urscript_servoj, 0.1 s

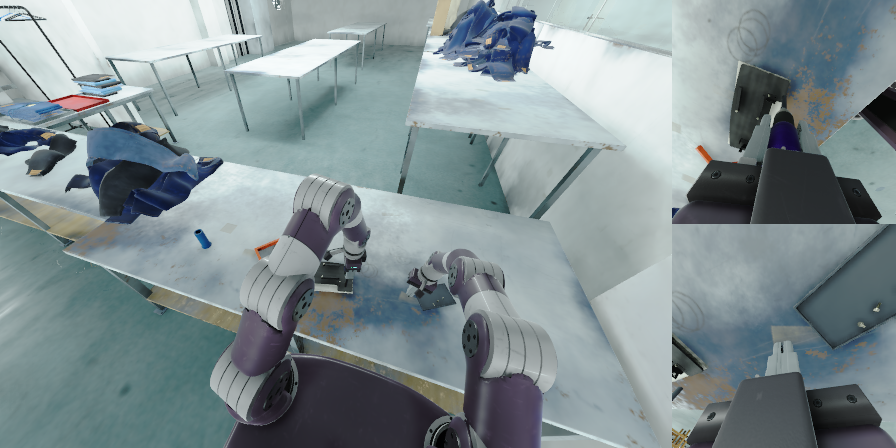R joints -2 58 39 46 19 40 -8, 533 -127 52, -3 21 -98, -10 -97 -21, 2. L joints -13 40 9 103 -12 26 -44, 468 119 193, 6 8 -99, -93 -37 -9, 37. Torso joints 775. Base. Camera 21 25 893, 67 22 -71, 31 -95 0
servoj([-0.0307, 1.0128, 0.6867, 0.8026, 0.3383, 0.6905, -0.1396]) # right
rq_move(250) # right
servoj([-0.2210, 0.6921, 0.1609, 1.8033, -0.2155, 0.4480, -0.7742]) # left
rq_move(156) # left
set_torso([0.775])
set_base([0.000, 0.000, 0.0000])

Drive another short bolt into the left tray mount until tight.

servoj([-0.0602, 0.9343, 0.7476, 0.8919, 0.5476, 0.6763, 0.0254]) # right
rq_move(254) # right
servoj([-0.1083, 0.6233, 0.1663, 1.8838, 0.1826, 0.4139, -1.2490]) # left
rq_move(255) # left
